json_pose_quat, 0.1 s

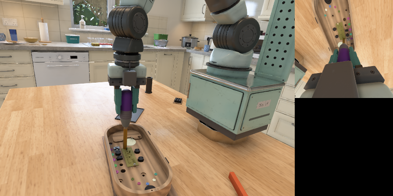R 422 -16 165, 0 0 -100, 98 -21 0, 34. Camera 606 414 370, -47 -81 -35, -87 48 7
{"arm": {"position": [0.422, -0.016, 0.165], "rotation": [0.000, -0.778, -0.629, 0.002], "gripper": 0.034}}

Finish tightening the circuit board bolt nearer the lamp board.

{"arm": {"position": [0.422, -0.016, 0.161], "rotation": [-0.002, -0.778, -0.628, 0.001], "gripper": 0.000}}
